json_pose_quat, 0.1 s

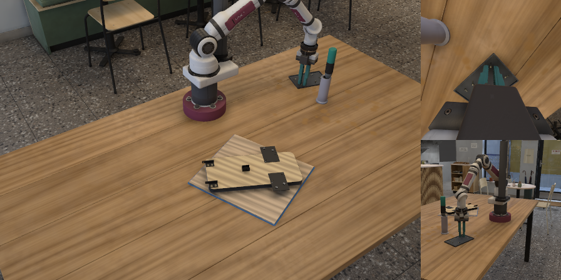R 91 435 16, 3 -7 -100, -91 -42 0, 11. Camera 1183 -754 1045, -63 42 -65, 55 83 0
{"arm": {"position": [0.091, 0.435, 0.016], "rotation": [0.021, 0.841, -0.540, 0.034], "gripper": 0.011}}

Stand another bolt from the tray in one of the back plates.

{"arm": {"position": [0.091, 0.435, 0.014], "gripper": 0.000}}
